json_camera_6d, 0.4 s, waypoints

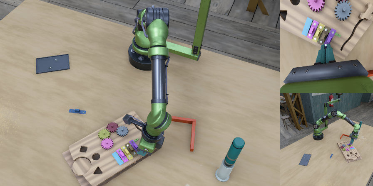R 9 200 1053, -21 57 80, 29 -74 61, 6. Camera 993, 0 -63 -78
{"arm": {"position": [0.009, 0.200, 1.053], "rotation": [-0.933, -0.361, 0.009, 0.292, -0.740, 0.606], "gripper": 0.006}}

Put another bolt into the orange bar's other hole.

{"arm": {"position": [0.009, 0.200, 1.056], "rotation": [-0.933, -0.360, 0.009, 0.292, -0.740, 0.606], "gripper": 0.000}}
